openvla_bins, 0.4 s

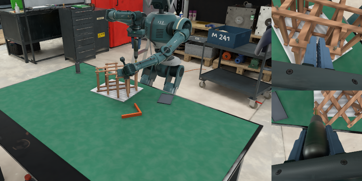R 3 -304 1660, 0 89 45, -93 -16 32, 34. L -90 -108 1645, -25 10 96, 96 -11 26, 4. Base. Camera 821, 1 -90 -44

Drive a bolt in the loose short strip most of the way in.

107 146 92 128 128 128 1 128 128 128 128 128 128 16 128 128 128
